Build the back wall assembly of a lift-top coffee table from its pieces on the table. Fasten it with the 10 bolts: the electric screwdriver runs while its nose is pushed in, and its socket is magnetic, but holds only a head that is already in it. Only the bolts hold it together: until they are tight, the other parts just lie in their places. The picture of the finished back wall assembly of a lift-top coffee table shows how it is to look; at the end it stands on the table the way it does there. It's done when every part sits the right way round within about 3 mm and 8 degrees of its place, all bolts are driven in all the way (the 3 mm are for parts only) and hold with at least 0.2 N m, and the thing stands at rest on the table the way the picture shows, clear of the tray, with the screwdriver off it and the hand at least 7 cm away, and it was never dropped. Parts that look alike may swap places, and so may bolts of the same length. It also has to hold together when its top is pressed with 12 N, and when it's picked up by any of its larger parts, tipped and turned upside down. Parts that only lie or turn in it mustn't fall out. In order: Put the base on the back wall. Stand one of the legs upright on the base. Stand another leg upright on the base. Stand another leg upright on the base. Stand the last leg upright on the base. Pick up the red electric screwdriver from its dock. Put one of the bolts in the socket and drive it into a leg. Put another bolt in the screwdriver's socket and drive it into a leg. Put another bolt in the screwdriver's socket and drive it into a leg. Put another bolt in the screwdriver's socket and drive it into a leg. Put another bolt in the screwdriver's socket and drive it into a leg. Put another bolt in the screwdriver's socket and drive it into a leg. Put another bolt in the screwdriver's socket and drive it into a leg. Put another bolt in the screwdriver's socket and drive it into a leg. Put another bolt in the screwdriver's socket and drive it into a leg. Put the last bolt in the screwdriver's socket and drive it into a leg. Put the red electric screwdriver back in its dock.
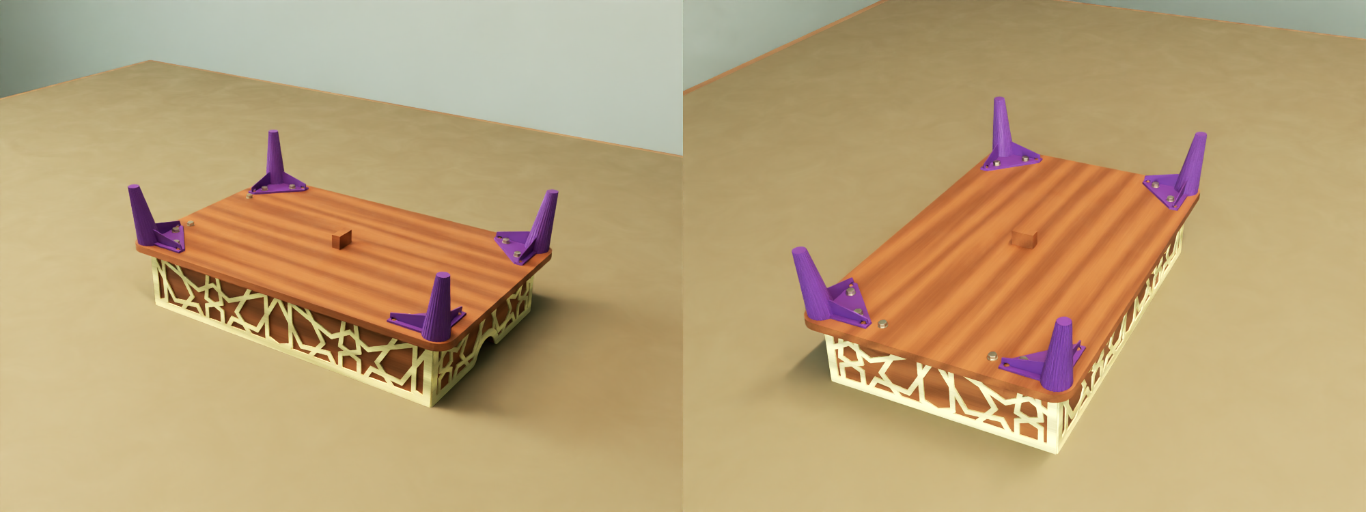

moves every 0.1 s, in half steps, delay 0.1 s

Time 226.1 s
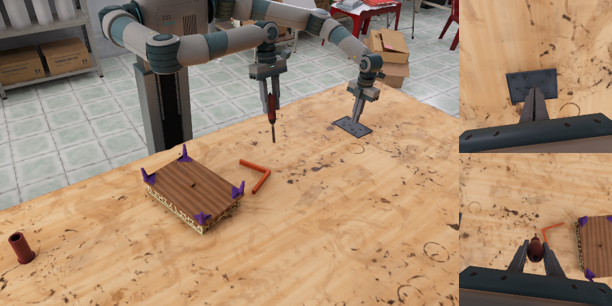C538 R537674531513597480416500445035e452610507 L636723590495600495557499418002e597639665

L452488468485548513500
L450492469483550512500
L450494469480548512500
L450494469480548512500
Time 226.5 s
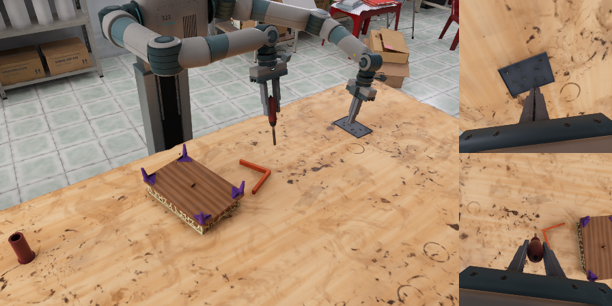C538 R538676532513597479417500445035e453611507 L630721585487599490536495407002e597639665

L450496469479548511500
R497496500 L452494468477548510500
L452494468475548509500
L452494468475548509500
